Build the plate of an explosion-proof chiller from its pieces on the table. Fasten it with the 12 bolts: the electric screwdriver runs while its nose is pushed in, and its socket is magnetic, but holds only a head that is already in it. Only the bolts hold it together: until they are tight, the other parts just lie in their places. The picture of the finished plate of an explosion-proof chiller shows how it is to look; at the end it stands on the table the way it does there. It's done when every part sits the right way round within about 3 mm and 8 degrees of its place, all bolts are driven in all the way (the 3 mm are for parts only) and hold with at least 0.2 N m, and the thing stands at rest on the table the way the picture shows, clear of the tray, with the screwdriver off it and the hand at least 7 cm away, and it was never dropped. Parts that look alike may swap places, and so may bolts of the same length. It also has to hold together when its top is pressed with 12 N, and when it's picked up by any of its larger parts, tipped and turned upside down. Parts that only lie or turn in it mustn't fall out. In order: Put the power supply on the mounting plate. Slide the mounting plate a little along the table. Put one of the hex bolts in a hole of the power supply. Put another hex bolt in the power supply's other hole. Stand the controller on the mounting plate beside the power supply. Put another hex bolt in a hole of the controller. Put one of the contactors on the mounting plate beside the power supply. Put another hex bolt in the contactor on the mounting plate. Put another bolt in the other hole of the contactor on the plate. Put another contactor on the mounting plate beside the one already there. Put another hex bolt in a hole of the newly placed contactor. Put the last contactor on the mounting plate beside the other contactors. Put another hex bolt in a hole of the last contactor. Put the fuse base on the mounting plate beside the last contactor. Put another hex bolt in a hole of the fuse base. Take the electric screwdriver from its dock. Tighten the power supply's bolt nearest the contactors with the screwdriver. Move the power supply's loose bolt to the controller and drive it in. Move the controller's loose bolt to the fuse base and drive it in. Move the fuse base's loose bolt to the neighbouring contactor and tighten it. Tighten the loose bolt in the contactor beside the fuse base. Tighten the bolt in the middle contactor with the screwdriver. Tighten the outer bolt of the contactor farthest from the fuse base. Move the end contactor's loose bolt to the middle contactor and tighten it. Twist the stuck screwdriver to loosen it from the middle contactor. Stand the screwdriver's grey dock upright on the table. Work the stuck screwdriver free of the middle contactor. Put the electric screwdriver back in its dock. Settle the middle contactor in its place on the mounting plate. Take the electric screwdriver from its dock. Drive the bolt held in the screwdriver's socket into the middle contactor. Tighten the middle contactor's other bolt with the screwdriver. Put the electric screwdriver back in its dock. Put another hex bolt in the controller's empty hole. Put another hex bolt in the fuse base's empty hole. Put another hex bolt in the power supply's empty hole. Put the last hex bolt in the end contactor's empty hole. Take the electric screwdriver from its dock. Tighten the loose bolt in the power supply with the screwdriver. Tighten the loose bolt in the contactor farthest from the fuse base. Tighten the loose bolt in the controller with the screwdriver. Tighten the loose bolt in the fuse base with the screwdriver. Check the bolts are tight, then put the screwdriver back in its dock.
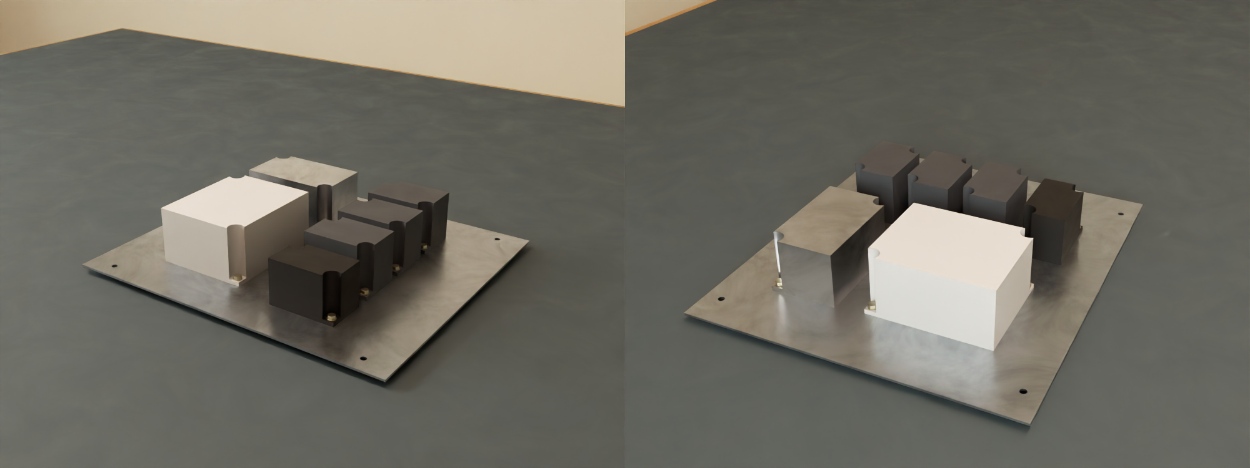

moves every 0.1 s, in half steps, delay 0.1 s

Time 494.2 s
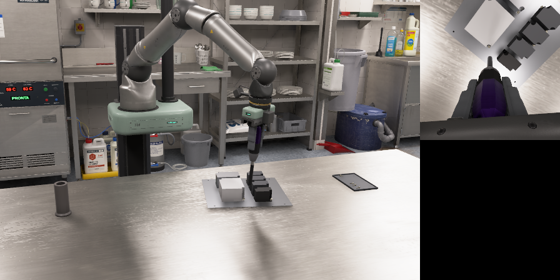C517 R537603564496600504562499578031e481506618

R483528511
R482534513
R485538510
R491536505
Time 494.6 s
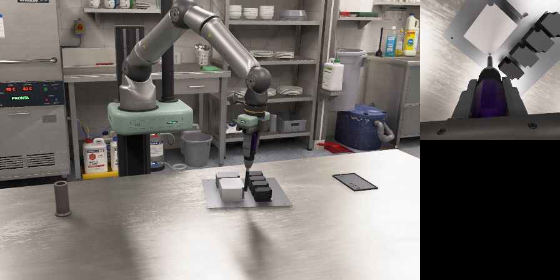C517 R534610567496600504562499579031e480506618

R496528501
R498516501
R498506501500496500500
R501502502500492500500
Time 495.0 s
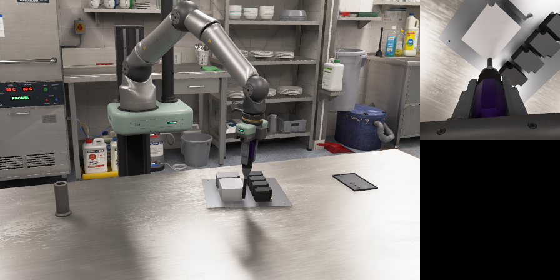C517 R533616568496600504562499579031e481508617

R503502500502486499500
R504500499502476499500
R505500496502468499500
R505500496502454496500
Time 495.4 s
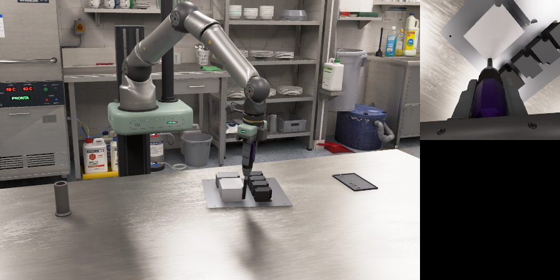C517 R533617568495600505549498587031e480509616

R503500497503434495500
R503500497504418492500
R500500497505410490500
R500500497505406490500
